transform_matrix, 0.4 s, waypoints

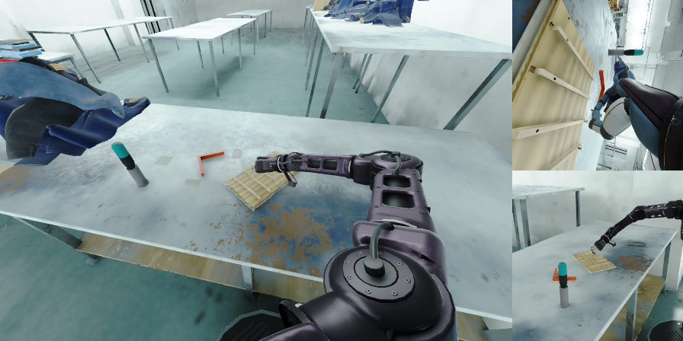R 554 -363 63, 66 -26 -70, 42 90 6, 0, tips 15 32 90, 16 43 91, 5 36 60, -8 34 54, -18 33 49. Base. Head -34 44. Camera 118 -49 582, 59 -40 -70, -56 -83 0
matrix: -0.616 0.424 0.664 0.554 0.337 0.904 -0.264 -0.363 -0.712 0.061 -0.700 0.063; gripper: 0.000; thumb: 0.015 0.032 0.090; index: 0.016 0.043 0.091; middle: 0.005 0.036 0.060; ring: -0.008 0.034 0.054; little: -0.018 0.033 0.049
base: 0.000 0.000 0.000
head: -0.594 0.776

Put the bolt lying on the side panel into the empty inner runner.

matrix: -0.649 0.653 0.391 0.499 0.641 0.746 -0.182 -0.402 -0.410 0.133 -0.902 0.063; thumb: 0.014 0.033 0.090; index: 0.016 0.042 0.090; ring: -0.008 0.034 0.053; little: -0.018 0.033 0.048
